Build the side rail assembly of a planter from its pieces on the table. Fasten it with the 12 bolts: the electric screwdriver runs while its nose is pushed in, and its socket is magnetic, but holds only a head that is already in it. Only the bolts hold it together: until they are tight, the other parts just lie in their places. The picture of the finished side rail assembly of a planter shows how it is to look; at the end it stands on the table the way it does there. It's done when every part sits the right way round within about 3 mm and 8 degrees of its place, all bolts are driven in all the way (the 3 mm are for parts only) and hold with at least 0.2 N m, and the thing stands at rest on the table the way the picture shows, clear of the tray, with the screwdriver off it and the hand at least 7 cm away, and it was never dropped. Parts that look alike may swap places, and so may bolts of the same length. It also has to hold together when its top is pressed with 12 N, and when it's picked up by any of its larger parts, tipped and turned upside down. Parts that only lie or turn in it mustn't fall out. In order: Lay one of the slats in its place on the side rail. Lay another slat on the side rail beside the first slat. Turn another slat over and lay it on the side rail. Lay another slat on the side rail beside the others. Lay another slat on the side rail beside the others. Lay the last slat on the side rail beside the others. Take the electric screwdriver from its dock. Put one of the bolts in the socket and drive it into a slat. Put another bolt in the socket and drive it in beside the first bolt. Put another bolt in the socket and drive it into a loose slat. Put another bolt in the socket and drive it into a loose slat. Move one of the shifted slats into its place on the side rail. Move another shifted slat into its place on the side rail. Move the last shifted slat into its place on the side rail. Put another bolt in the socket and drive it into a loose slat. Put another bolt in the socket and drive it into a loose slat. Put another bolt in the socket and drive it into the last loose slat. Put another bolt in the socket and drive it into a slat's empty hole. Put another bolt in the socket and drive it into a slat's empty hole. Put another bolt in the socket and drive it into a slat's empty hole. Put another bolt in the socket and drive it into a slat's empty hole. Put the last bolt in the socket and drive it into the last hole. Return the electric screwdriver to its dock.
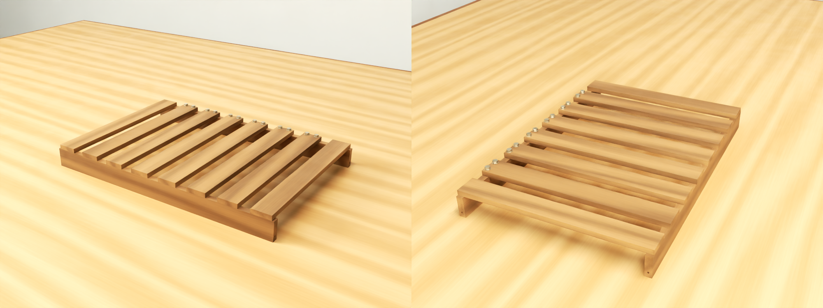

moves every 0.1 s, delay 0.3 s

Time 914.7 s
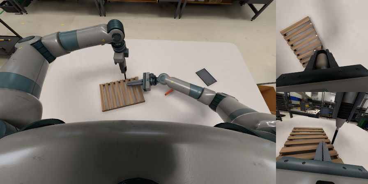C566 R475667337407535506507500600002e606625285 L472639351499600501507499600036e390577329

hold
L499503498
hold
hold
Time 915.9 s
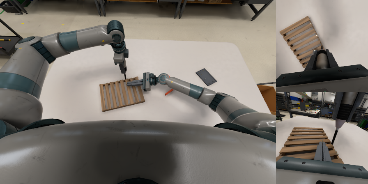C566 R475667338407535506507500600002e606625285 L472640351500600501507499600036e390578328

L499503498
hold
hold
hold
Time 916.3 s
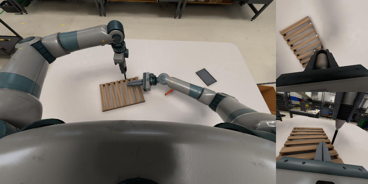C566 R475667338407535506507500600002e606625285 L472640351500600501507499600036e390578328

hold
hold
hold
hold
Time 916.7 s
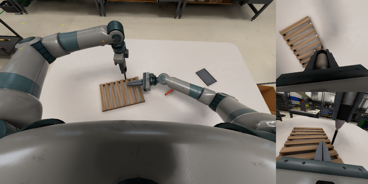C566 R475667338407535506507500600002e606625285 L472640351500600501507499600036e390578328

hold
hold
Le503508498
hold
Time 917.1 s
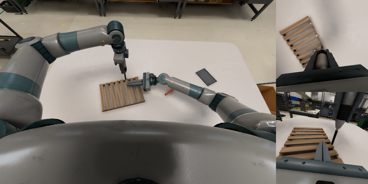C566 R475667338407535506507500600002e606625285 L472640351500600501507499600036e390578328

L499503499
hold
hold
hold
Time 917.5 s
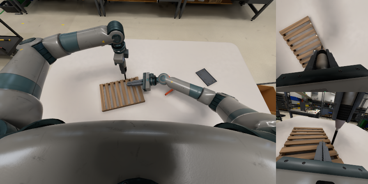C566 R475667337407535506507500600002e606625285 L472640351500600501507499600036e390579328

hold
hold
hold
hold
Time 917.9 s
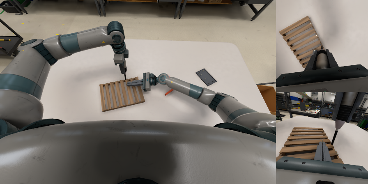C566 R475667338407535506507500600002e606625285 L472641351500600501506499600036e390580328

L499503498
hold
hold
hold
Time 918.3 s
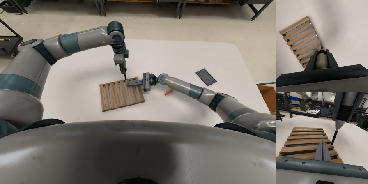C566 R475667338407535506507500600002e606625285 L472641351500600501506499600036e390580328

hold
hold
hold
L499503499
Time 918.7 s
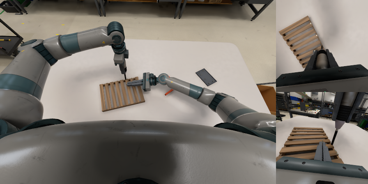C566 R475667338407535506507500600002e606625285 L472641351500600501506499600036e390580328

hold
hold
hold
hold
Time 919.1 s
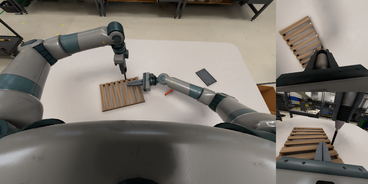C566 R475667338407535506507500600002e606625285 L472641351500600501506499600036e390580327

hold
hold
hold
hold
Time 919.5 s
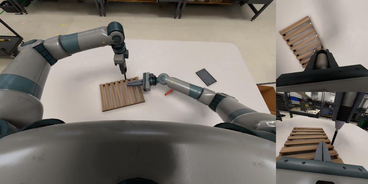C566 R475667338407535506507500600002e606625285 L472641351500600501506499600036e390580327

hold
hold
hold
hold
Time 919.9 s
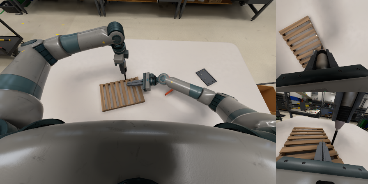C566 R475667338407535506507500600002e606625285 L472641351500600501506499600036e390580327

hold
hold
hold
hold
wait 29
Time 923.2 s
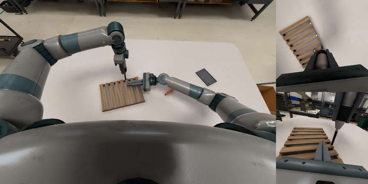C566 R475667338407535506507500600002e606625285 L472641351500600501506499600036e390580328

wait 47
L499502498
L499500498
L499498498
L499496498
L499494498
L499490499
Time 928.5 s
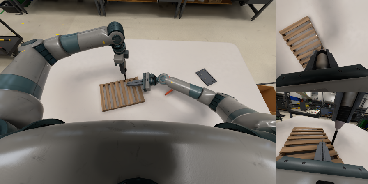C566 R475667338407535506507500600002e606625285 L472641351500600501506499600036e390580328

L499480499
L499467499
R501499498 L500455499
R499496499 L499447499e499458511
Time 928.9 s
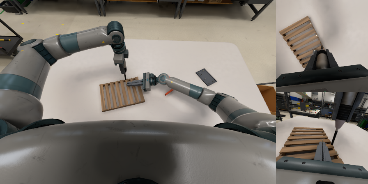C566 R475667337407535506506500600002e606625285 L472640350500600501507499600036e390580327

R495490505500500501500 L494443502
R487483513500500504500 L486447507e487446505
R476480523501500507500 L472461514e478455497
R466480532501500510500 L459477522
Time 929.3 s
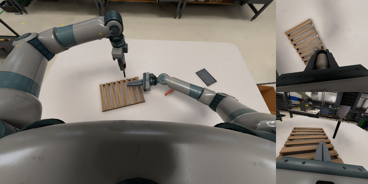C566 R475667337407536506507500600002e606624285 L472627350499600501507500600035e390569330

R459481538501500513500 L450490526
R455480541501500514500 L447497527
R456481541501500513500 L452502524
R458482540501501512500 L461505520
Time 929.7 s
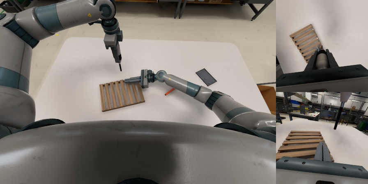C566 R468661345404528506506500600002e596628289 L463615355499600500507500600036e381557328

R462484536501501511500 L475506513
R466487530501501511500 L487504507
R475491520
R484496510
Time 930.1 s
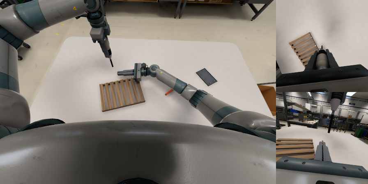C566 R455655358401514505505500600002e577632294 L449615363500600500507500600036e374556323

hold
hold
hold
hold
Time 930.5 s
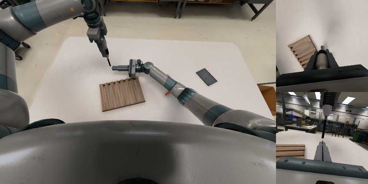C566 R447652364400507506506500600002e567632295 L446616364499600500507500600036e373557322

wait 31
L503499500
L505500501
L506502501
L505503501
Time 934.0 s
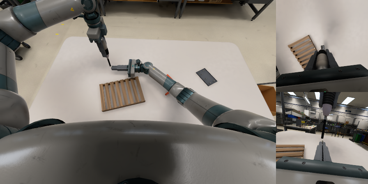C566 R446652365400507506506500600002e566632296 L446616364499600500507500600036e373557322

R501498499 L503503500
L501504499
L501504498
L501505498
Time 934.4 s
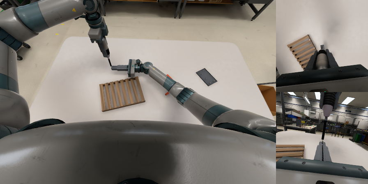C566 R446652365400507506506500600002e566632296 L448618365499600500507500600036e375558323

L501506499
L501508499
R501496499500500501507 L501507499
hold
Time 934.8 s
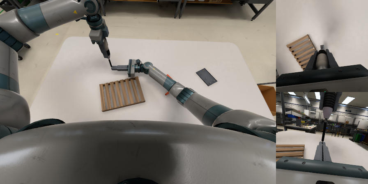C566 R446653365400507506506500600002e567632296 L448619365499600500507500600036e374558323

L501504498
L501501498
hold
L501499498
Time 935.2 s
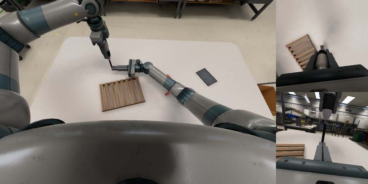C566 R446653365400508506506500600003e567632296 L448621365499600500506500600036e374559323

L500498498
R500496499 L500496498
hold
hold
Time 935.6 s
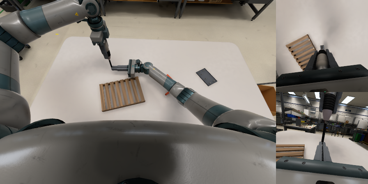C566 R446653365400507507507500600003e567632295 L448621365499600500506500600036e375559323

L501499499
hold
hold
hold
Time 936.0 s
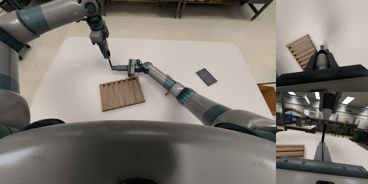C566 R446652365400507506506500600003e566632296 L448620365499600501507499600036e374559323

Le504514500
hold
hold
hold
hold
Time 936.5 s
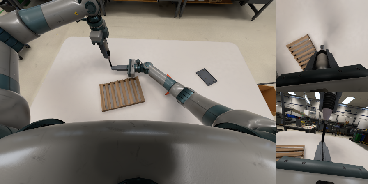C566 R446652365400507506506500600003e566632296 L448620365499600500507500600036e375561323

hold
hold
hold
hold
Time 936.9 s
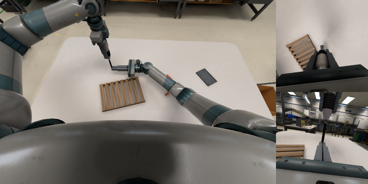C566 R446653365400507506506500600003e566632296 L448621365499600500507500600036e375563323

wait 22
R501498499500500501514
R501498499500500501513
hold
hold
hold
hold
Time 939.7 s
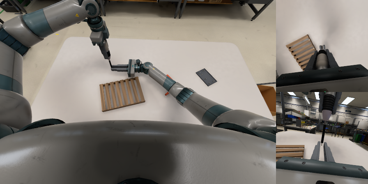C566 R446653365400506506506500600016e566632296 L448621365499600500507500600036e375563323

R502499498
R506498498
R513497498
R523496497
R534495496499500499500 L502497497
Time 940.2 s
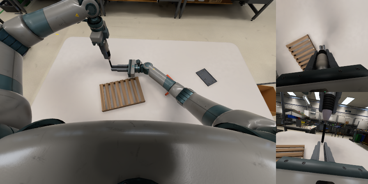C566 R446653365400506506506500600016e566632295 L448621365499600500507500600036e375563323

R547496495492500496500 L505497493
R558498494484501492500 L510497487
R565501493476503489500 L519498477
R567504492472504486497 L527500467
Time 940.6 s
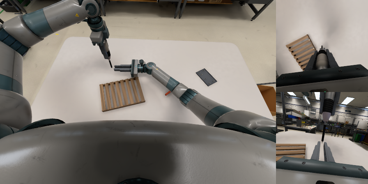C566 R453652364400507506506501600016e571632294 L448621365499600500507500600036e375563323

R568507492470506485500 L532506461
R569507493469507484500 L531511461
R570506495468509484500 L523517469
R571505496469510484500 L515520479
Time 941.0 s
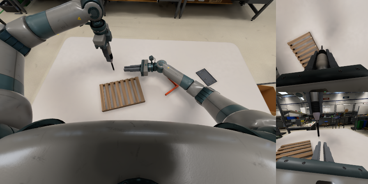C566 R475653362403523506513528595013e596623294 L455622356499600501507499600036e377564324

R571504496469512484500 L508523488
R570505496470513484503 L503523495
R570506495471515484500e542451501 L501519497
R571506494471516483497 L500513498
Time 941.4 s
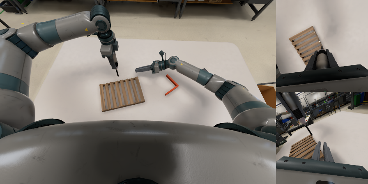C566 R494655361408539506527552581013e610613296 L460627349499600501507499600036e379568325

R571506494472517483500 L500507498
R571506494473518483500
R571506494474520483500
R572506493475521483500
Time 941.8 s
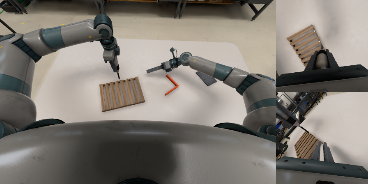C566 R516657359417556505549567556013e625598295 L461633348499600500507500600036e380572324

R572505494476523483500
R571506494478523483503
R570507495479525483500
R570508494480525483497
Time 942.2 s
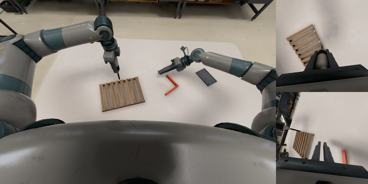C566 R541659358431572503572567519013e637582291 L461634348499600500507500600036e380573324

R571507494481527482500
R572506494482527482500
R572504495484528482500e511478492
R573504495485529482500
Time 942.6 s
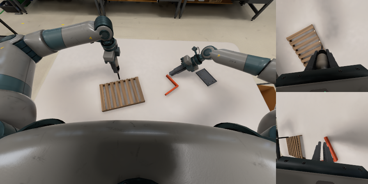C566 R563662356446584502583554483011e643574287 L461634348499600500507500600036e380573324

R572503496487530482500
R573503496488530482500
R573501496490530482500
R575499497492531482500
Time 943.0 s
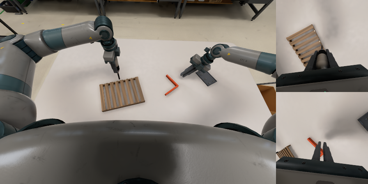C566 R586664356463593501580532450011e647567284 L461634348499600500507500600036e380573324

R574500494493530482500
R572502493495529483500e505490493
R563507493496527484500
R551512494498523486500
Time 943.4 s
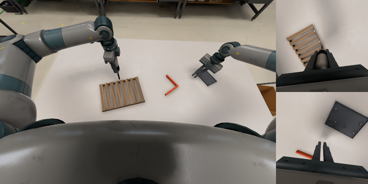C566 R606665355479598501566514426011e649564281 L461635348499600500507500600036e379573324

R532515496499516490500
R516513498
R505509499
hold
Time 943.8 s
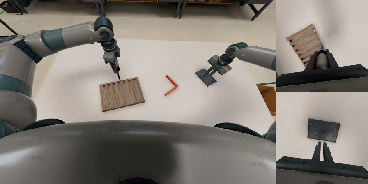C566 R626668354496600500543502410011e650563279 L461635348499600500507500600036e379573324

hold
hold
hold
hold
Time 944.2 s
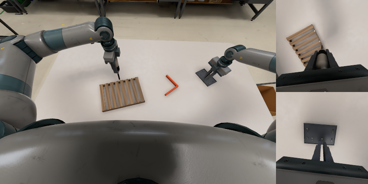C566 R629672353499600500539500408011e650564279 L461635348499600500507500600036e379573324

hold
R499498499
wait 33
R499499500500500500497
R500501500
R501503501
R501505502
R501506502
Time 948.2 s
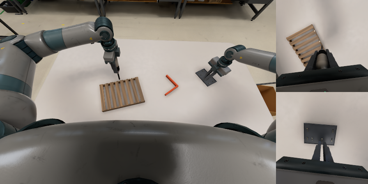C566 R629672353499600500539500408006e650564279 L461635348499600500507500600036e379573324

R501506502
R501505501500500500504
R501504500500500500504
R501502500500500500497
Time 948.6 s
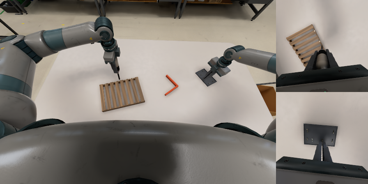C566 R629673354499600500539500408006e649565280 L461635348499600500507500600036e379573324

R502501500
R503500501
R503499501
hold
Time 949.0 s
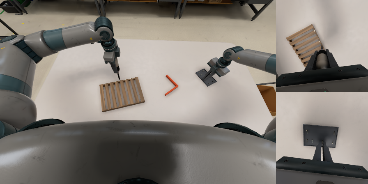C566 R630675355499600499539500408002e648566281 L461635348499600500507500600036e379573324

R501498500500500500508
R499498499
hold
hold
